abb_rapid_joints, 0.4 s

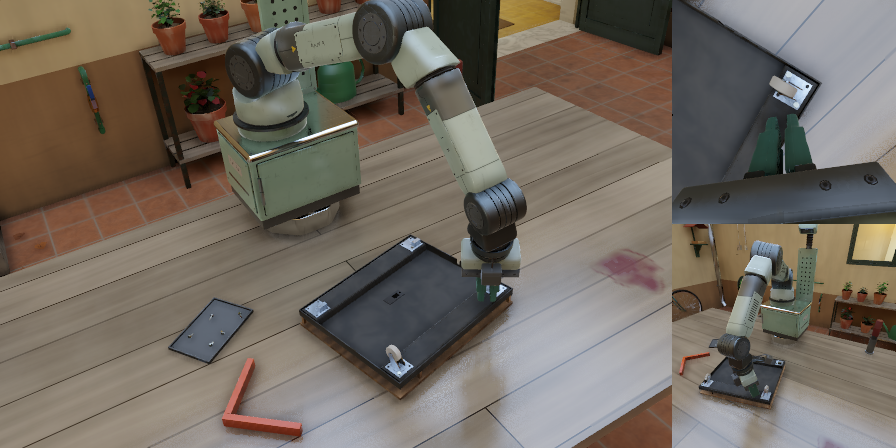R joints -19 64 -10 77 25 50 32, 527 130 68, -16 13 -98, 59 81 1, 10. Camera 1191 -469 869, -73 35 -58, 48 87 -9
MoveAbsJ [-19.1,63.7,-10.1,77.1,24.6,50.2,32.4], vmax, fine, tool0;
g_MoveTo 10.0;

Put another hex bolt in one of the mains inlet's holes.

MoveAbsJ [-12.0,53.9,-8.8,96.5,23.4,35.2,19.1], vmax, fine, tool0;
